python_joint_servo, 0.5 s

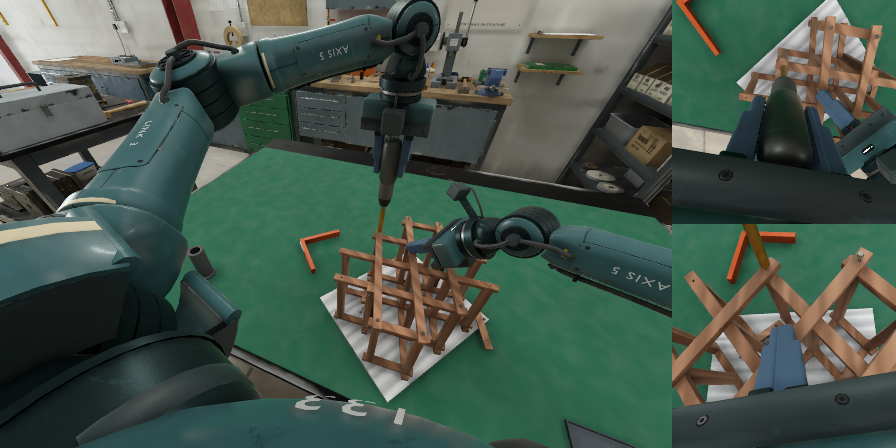R joints 90 13 -102 86 -83 32 -10, 489 141 187, 14 70 -70, 98 -20 0, 0. L joints 109 42 -92 86 -76 102 61, 499 228 340, 1 0 -100, 26 -96 0, 34. Torso joints 384. Base. Head 37 40. Camera 95 51 562, 61 46 -64, 60 -80 0
right.servo_j([1.563, 0.229, -1.777, 1.508, -1.442, 0.566, -0.175])
right.gripper.move(0.000)
left.servo_j([1.910, 0.739, -1.602, 1.508, -1.333, 1.781, 1.056])
left.gripper.move(0.034)
torso.move(0.384)
base.move(0.000, 0.000, 0.000)
head.move(0.648, 0.702)

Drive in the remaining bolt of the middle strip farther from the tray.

right.servo_j([1.556, 0.221, -1.782, 1.496, -1.436, 0.576, -0.183])
left.servo_j([1.901, 0.741, -1.605, 1.503, -1.334, 1.774, 1.050])
left.gripper.move(0.000)
